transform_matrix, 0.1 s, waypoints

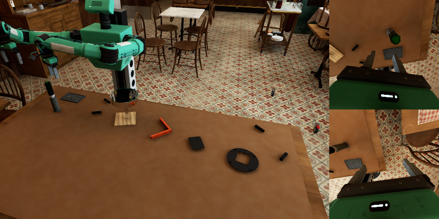R 504 -444 296, -1 1 -100, 0 -100 -1, 110. L 533 -116 258, 0 1 -100, -40 -91 -1, 52. Base. Camera 1480 877 864, -78 -24 -59, -29 96 0
right matrix: 1.000 -0.003 -0.006 0.504 -0.002 -1.000 0.008 -0.444 -0.006 -0.008 -1.000 0.296; gripper: 0.110
left matrix: 0.914 -0.405 0.002 0.533 -0.405 -0.914 0.010 -0.116 -0.002 -0.010 -1.000 0.258; gripper: 0.052
base: 0.000 0.000 0.000

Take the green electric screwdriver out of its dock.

right matrix: 1.000 -0.003 -0.003 0.505 -0.003 -1.000 -0.001 -0.451 -0.003 0.001 -1.000 0.295
left matrix: 0.962 -0.274 0.010 0.544 -0.274 -0.962 0.007 -0.129 0.007 -0.009 -1.000 0.257
base: 0.000 -0.001 0.000
